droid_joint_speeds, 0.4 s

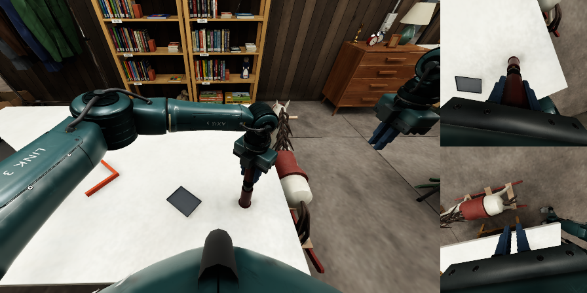R joints 77 69 -63 89 -95 104 -72, 461 -440 286, 0 0 -100, -100 0 0, 12. L joints 89 -4 -100 75 -88 80 36, 437 -96 176, 0 0 -100, -68 -73 0, 34. Torso joints 430. Base. Camera 112 -1 603, 73 -1 -69, -1 -100 0

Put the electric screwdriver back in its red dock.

[0.00, 0.00, 0.00, 0.00, 0.00, 0.00, 0.00, 0.89, -0.02, -0.01, -0.01, -0.02, -0.01, -0.02, -0.01, 1.00, 0.000, 0.000, 0.000, 0.000]
